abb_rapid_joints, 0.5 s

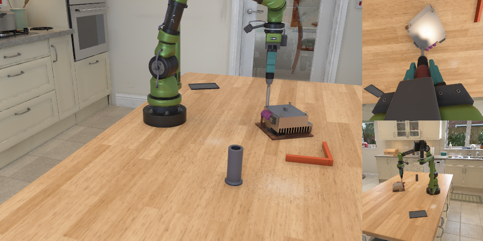R joints 9 11 21 99 -28 83 -16, 379 64 221, 1 0 -100, 9 -100 0, 35. Camera 464 -1164 485, -30 88 -36, 95 32 0
MoveAbsJ [8.7,10.6,21.0,99.4,-28.4,83.4,-16.3], vmax, fine, tool0;
g_MoveTo 34.6;

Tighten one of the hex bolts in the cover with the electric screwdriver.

MoveAbsJ [8.9,11.1,20.9,100.0,-27.7,82.3,-16.2], vmax, fine, tool0;
g_MoveTo 0.0;
